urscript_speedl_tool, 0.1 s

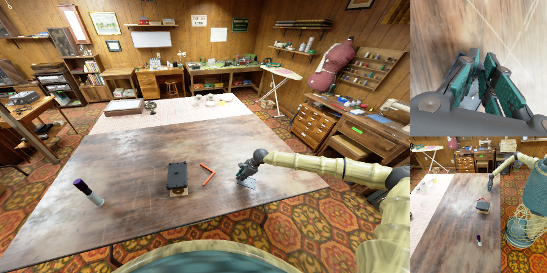R 236 789 537, -34 94 6, 17 0 99, 12. Camera 1580, 0 63 77, 100 0 0

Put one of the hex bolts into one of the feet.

speedl(in_tool([-0.008, -0.004, 0.012, 0.00, 0.00, 0.00]), a=5)
rq_move(228)
